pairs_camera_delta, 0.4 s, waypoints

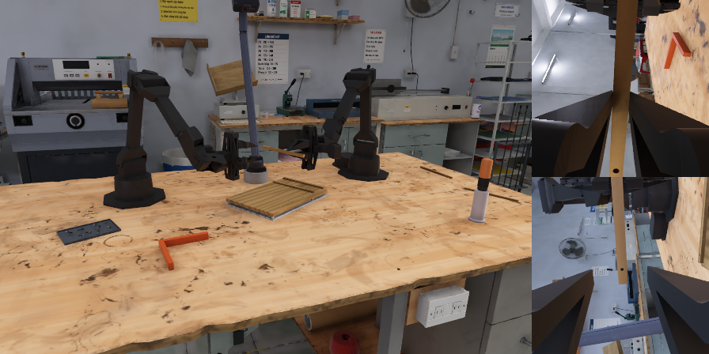R -39 -83 1250, 71 -20 67, -1 96 29, 33. L 80 -81 1249, -72 20 -67, 0 96 29, 8. Camera 1230, 1 -96 -29

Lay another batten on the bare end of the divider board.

R: position x=+64 y=+4 z=-7 rotation rx=+0.2 ry=+0.1 rz=+0.1 grip=-10 | L: position x=+0 y=+0 z=+0 grip=-8
